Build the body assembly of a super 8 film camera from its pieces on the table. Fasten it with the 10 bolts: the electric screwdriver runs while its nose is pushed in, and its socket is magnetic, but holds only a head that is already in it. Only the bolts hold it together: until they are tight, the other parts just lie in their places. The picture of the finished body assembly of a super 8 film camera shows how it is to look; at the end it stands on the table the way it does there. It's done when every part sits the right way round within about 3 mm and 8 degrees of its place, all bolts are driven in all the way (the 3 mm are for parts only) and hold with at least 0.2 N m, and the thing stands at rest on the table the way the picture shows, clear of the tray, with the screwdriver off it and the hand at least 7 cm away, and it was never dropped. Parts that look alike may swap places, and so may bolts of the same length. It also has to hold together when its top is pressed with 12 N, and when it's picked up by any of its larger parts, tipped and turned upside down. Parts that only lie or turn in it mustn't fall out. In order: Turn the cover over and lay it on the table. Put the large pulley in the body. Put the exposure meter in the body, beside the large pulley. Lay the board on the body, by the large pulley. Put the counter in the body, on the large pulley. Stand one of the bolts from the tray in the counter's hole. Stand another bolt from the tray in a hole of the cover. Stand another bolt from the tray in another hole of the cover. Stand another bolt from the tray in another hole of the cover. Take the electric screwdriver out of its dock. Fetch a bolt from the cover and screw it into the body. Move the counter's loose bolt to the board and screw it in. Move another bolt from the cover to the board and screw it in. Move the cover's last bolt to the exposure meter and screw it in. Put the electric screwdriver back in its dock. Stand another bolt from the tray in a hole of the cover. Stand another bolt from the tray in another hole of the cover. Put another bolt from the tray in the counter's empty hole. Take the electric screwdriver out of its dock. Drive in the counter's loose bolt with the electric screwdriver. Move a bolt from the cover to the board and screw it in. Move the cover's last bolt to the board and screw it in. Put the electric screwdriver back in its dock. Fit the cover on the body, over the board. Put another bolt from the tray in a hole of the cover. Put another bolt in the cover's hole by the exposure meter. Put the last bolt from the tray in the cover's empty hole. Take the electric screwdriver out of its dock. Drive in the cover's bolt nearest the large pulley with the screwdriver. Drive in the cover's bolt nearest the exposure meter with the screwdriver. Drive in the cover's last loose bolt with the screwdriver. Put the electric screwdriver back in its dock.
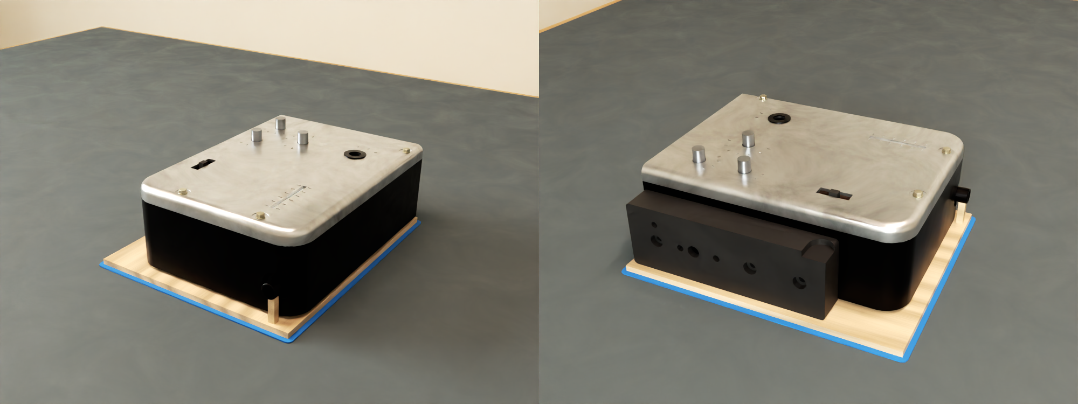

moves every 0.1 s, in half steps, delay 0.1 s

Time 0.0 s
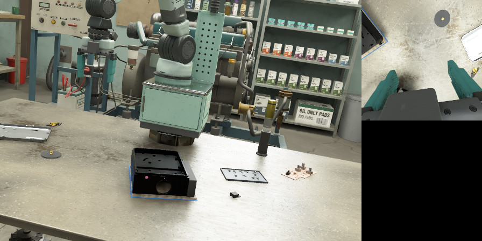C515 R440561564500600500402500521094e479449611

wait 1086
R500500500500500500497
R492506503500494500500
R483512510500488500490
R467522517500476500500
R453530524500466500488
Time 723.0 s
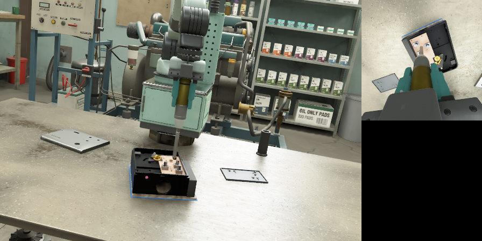C515 R515563507500600500400500507034e508465577

R524524478
R513520490
R503512499
hold
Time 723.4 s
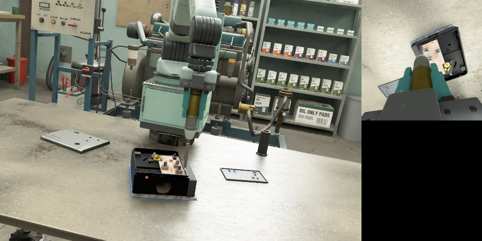C515 R520568503500600500400500507034e510469573

hold
R500498500
hold
hold
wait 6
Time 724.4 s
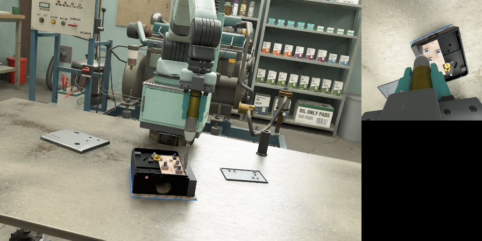C515 R519569503500600500400500507034e510469573

hold
hold
hold
hold
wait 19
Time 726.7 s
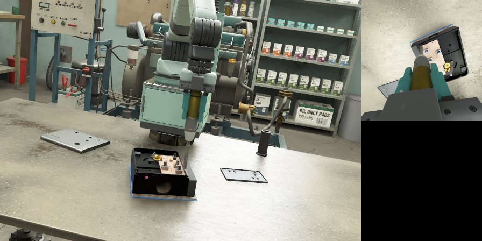C515 R519569503500600500400500507034e510469573

hold
hold
hold
hold
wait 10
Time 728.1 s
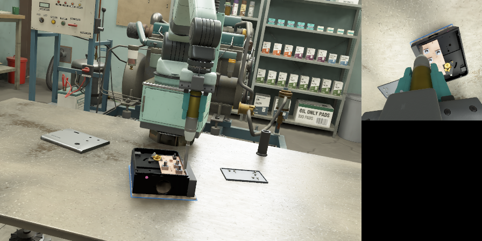C515 R519569503500600500400500507034e510469573

hold
hold
hold
hold
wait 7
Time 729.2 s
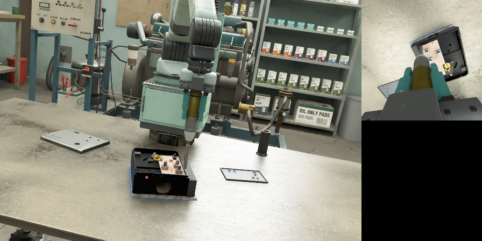C515 R519569503500600500400500507034e510469573

hold
hold
hold
hold
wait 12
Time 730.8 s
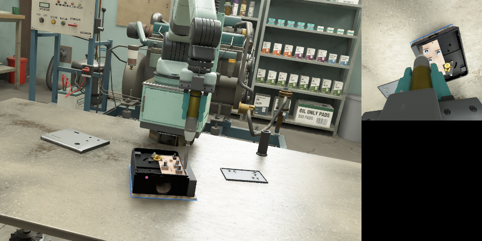C515 R519569503500600500400500507034e510469573

hold
hold
hold
hold
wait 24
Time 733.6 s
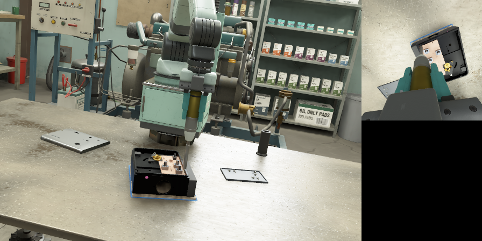C515 R519569503500600500400500507034e510469573

hold
hold
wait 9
R499500502
R501502503
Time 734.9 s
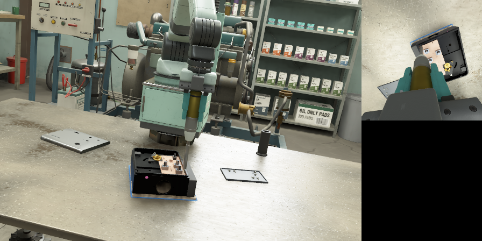C515 R519569503500600500400500507034e510469573

R500502504
R501504507
R501506507
R502506505
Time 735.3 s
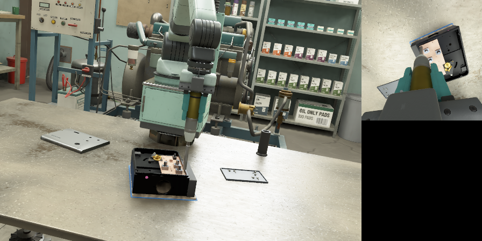C515 R520570504500600500400500507034e510469573

R500504504
R499504502
R500504500
R500504500
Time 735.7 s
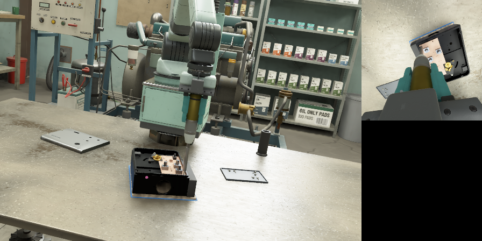C515 R520571505500600500400500507034e510469573

R501504503
R499506502
R500506500
hold
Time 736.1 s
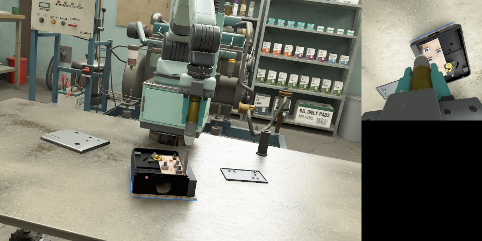C515 R520573505500600499400500507034e510469573

R500500500
R500502500
R500502500
R500498500
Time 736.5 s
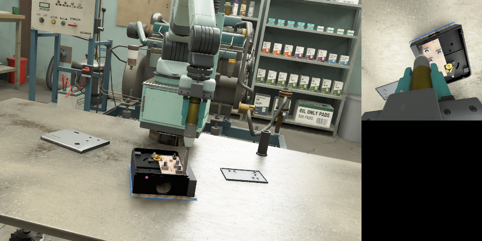C515 R520574505500600500400500507034e510470573

hold
hold
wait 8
R500500500
R499502502
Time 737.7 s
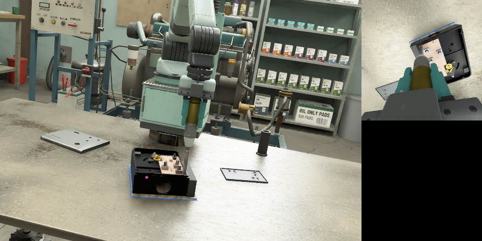C515 R520574505500600500400500507034e510470573

R501504503
R500506504
R500506504
R500508504
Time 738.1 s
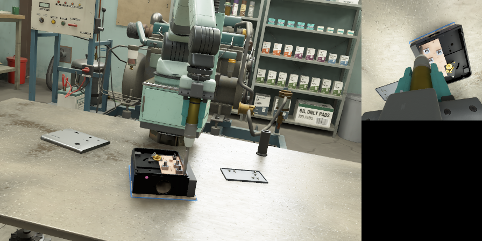C515 R520574505500600499400500507034e510469573

R500508504
hold
R498506504
R499508502
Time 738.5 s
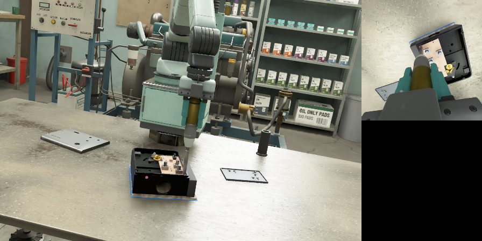C515 R520574505500600499400500507034e510469573

hold
R502508501
hold
R503506503
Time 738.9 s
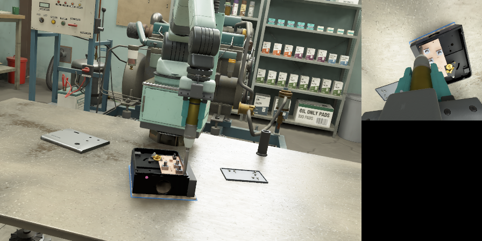C515 R520574505500600499400500507034e510470573

hold
R500506504503500499500
hold
R500508506
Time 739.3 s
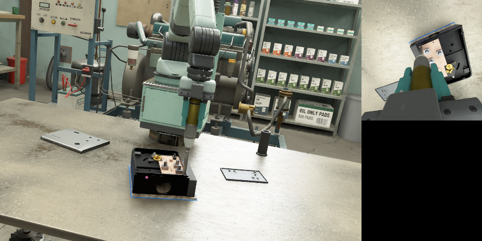C515 R520574505500600499400500507034e510469573

hold
R498506504
R499506502
R500508500
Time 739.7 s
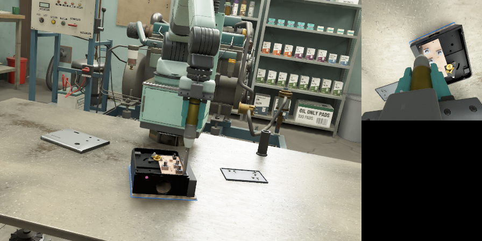C515 R520574505500600499400500507034e510470573

R501508503
hold
hold
R500508504
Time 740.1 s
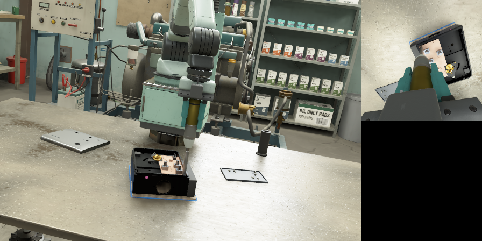C515 R520575505500600499400500507034e510470572

hold
hold
hold
hold
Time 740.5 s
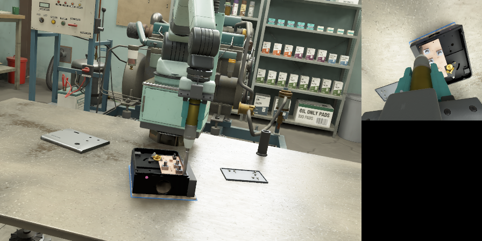C515 R520575505500600499400500507034e510470573

R500508504
hold
R502508505
R502508505
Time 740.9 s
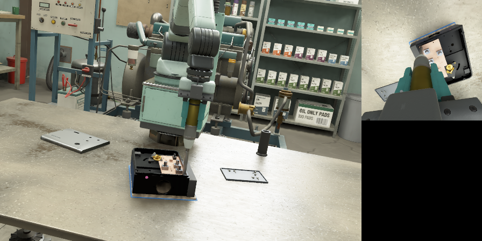C515 R520575505500600499400500507034e510470573

hold
R500508504
R500510504
hold
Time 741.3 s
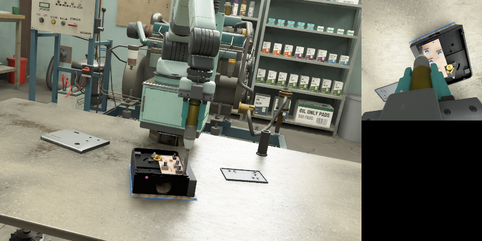C515 R520575505500600499400500507034e510470572

R500510504
hold
hold
hold
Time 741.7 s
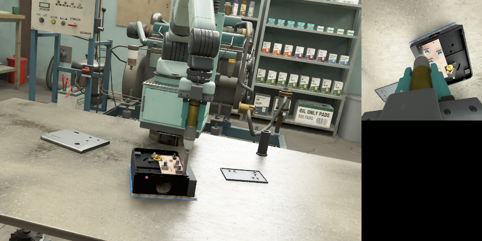C515 R520576505500600499400500507034e510470572

R500510504
hold
hold
hold
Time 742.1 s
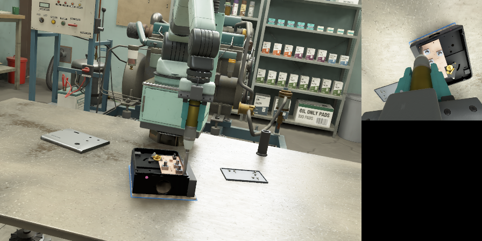C515 R520576505500600499400500507034e510470572

hold
hold
hold
hold
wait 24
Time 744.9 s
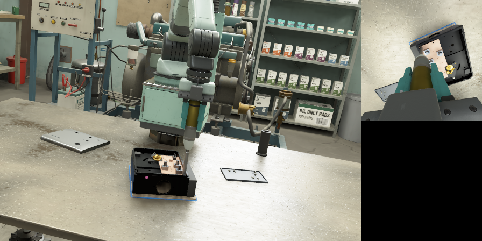C515 R520576505500600499400500507034e510470572

hold
hold
hold
hold
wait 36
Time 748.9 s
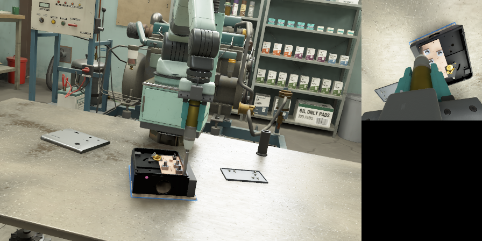C515 R520576505500600499400500507034e510470572

hold
hold
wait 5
R501506503
R501504503
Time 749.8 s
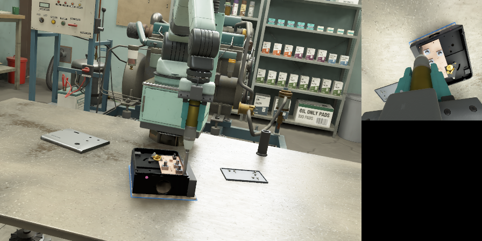C515 R520575505500600499400500507034e510470572

R501502503
R501500503
R501498503
R501496503
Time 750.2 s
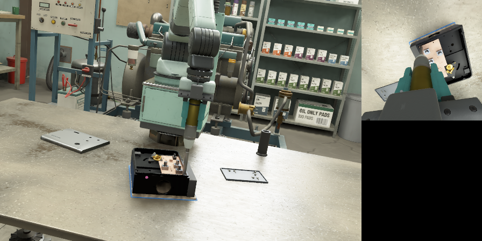C515 R520575505500600499400500507034e510470572

R501496503
R501492503
R499490502
R499488502
R501492498
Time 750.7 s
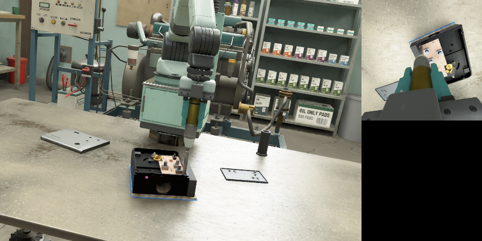C515 R520574506500600500400500507034e510469573

R501494498
hold
hold
hold
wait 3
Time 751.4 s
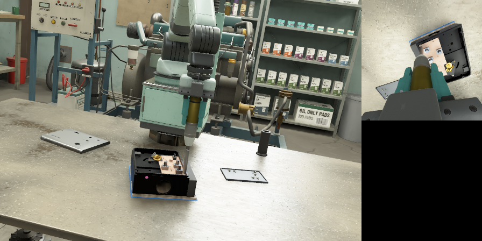C515 R520573505500600500400500507034e510469573

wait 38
R500492500
R500484500
R493476501500502500500
R481470503500504500500
R459468505500508500500
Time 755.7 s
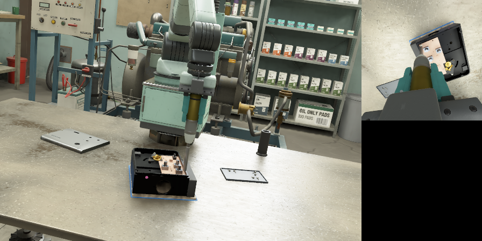C515 R518569506500600500400500509034e509467575

R440472508500514500500
R422484511500518500500
R403492514500520500500
R395500519500522500500
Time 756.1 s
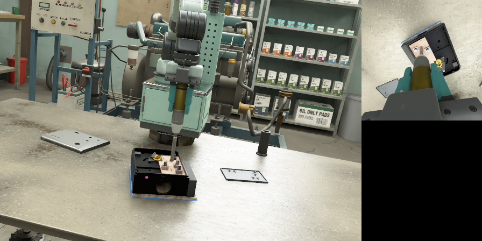C515 R502565508500600500402500521034e502464578

R391500522500524500500
R393498527500524500500
R398496531499522502500
R402496537499522502500
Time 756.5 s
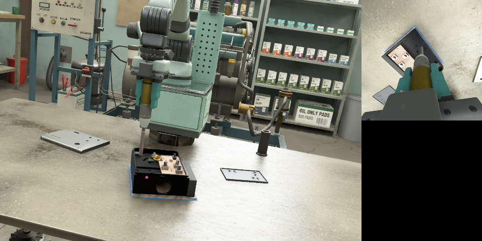C515 R482565512500600500407500536034e493462581

R402496543500524500500
R404496549500524500500
R410496549500524500500
R410496554502524501500
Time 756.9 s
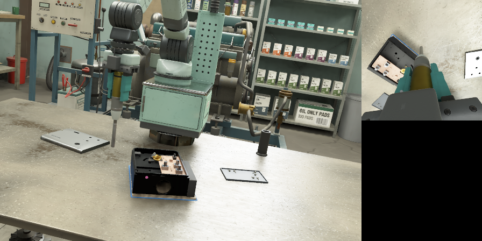C515 R458565523500600499416500554034e486460585

R408498559502524501500
R410498566500524500500
R414498570500526500500
R418498572500526500500
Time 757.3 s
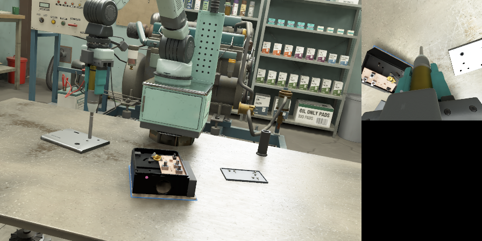C515 R439565537500600500427500568034e479459590

R422500574500524500500
R428500574500524500500
R432500580500526500500
R439498583502526501500
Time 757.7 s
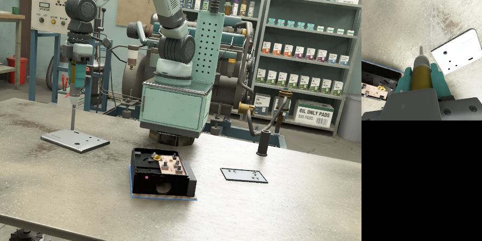C515 R425565551500600500439501579034e472458596

R441498590502526501500
R446498592500526500500
R447494595500526500500
R454494596500526500500
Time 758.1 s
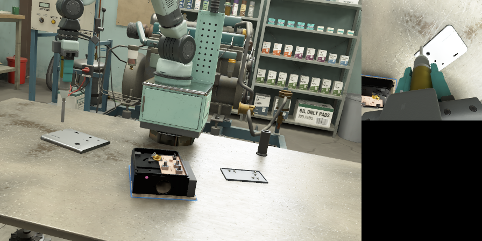C515 R412565570500600500456500590034e468456603

R462496597500526500500
R469500600500526500500
R474500604502528501500
R480504600502526501500
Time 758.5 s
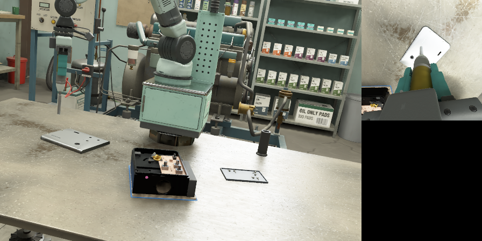C515 R404565594500600500477500597034e464455611

R485510587500522500500
R490522565500516500500
R492536544500512500500
R495546522
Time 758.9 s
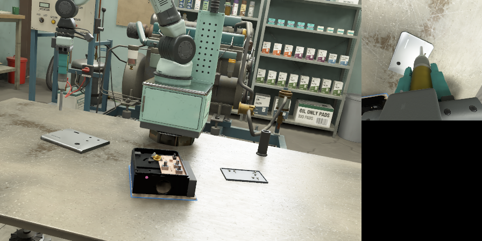C515 R401569608500600500489500599034e460456615

R500552506
R503554499
R501546498
R499534497
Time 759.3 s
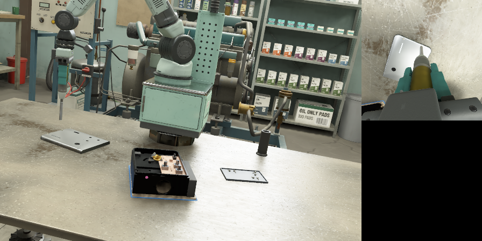C515 R401580610500600500490500600034e453460613

R499520497
R500510500
hold
hold
